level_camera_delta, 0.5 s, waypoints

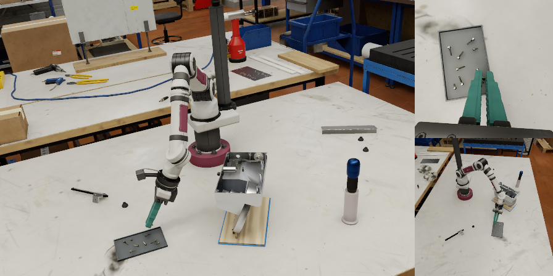R -255 772 1007, -48 88 -7, -9 3 100, 6. Camera 818, -4 45 89, 99 10 0

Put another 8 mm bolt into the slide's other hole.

R522499554500565498494
